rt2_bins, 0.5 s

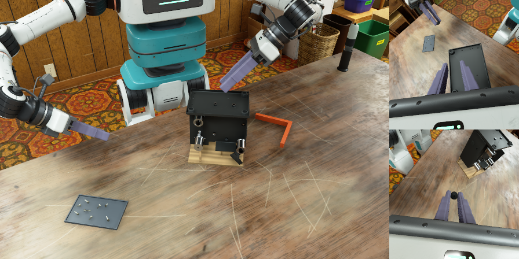R 424 -320 157, -9 73 -67, 90 35 25, 19. L 481 30 274, -17 -66 -73, -89 42 -16, 32. Base. Camera 1245 -359 798, -73 28 -63, 37 93 -1

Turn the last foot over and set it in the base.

0 133 204 167 198 141 121 255 115 118 143 77 163 165 190 128 128 128
